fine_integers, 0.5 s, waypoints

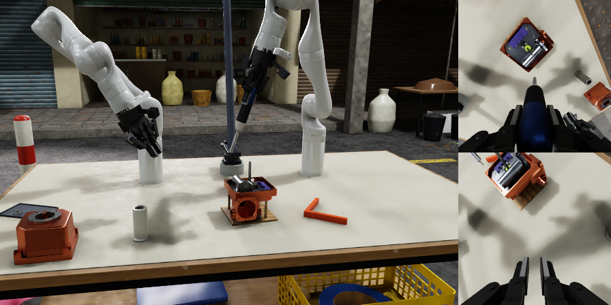R 381 -307 213, 0 50 -87, 79 -54 -31, 15. L 395 -13 366, 0 -32 -95, 76 -61 20, 32. Camera 1592 -265 513, -96 15 -25, 16 99 0
38145,-30674,21276,-23891,-11596,-3156,1479,39458,-1301,36596,25812,11956,-1985,3198

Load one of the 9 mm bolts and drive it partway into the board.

37150,-38059,18287,-26792,-4757,-1079,986,39614,1636,34577,28424,13234,-18,2220
